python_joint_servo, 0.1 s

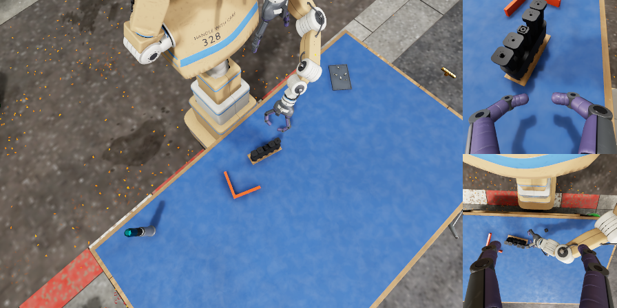R joints 165 -20 -132 78 5 77 146, 280 54 468, 0 0 -100, 0 100 0, 126, tips 0 -74 146, 0 74 147. L joints 55 11 -72 69 -52 -16 139, 431 -17 52, 13 -56 -82, -97 -22 0, 33, tips 0 25 130, 0 -24 130. Torso joints 534. Base. Camera 658 -417 1136, -24 15 -96, 67 74 -5
right.servo_j([2.887, -0.350, -2.296, 1.367, 0.079, 1.336, 2.546])
right.gripper.move(0.126)
right.move_thumb(0.000, -0.074, 0.146)
right.move_index(0.000, 0.074, 0.147)
left.servo_j([0.965, 0.194, -1.258, 1.204, -0.916, -0.276, 2.424])
left.gripper.move(0.033)
left.move_thumb(0.000, 0.025, 0.130)
left.move_index(0.000, -0.024, 0.130)
torso.move(0.534)
base.move(0.000, 0.000, 0.000)

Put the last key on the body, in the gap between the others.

right.servo_j([2.887, -0.351, -2.294, 1.367, 0.079, 1.336, 2.547])
left.servo_j([0.965, 0.195, -1.258, 1.207, -0.916, -0.276, 2.424])
left.gripper.move(0.034)
base.move(-0.001, 0.001, 0.009)
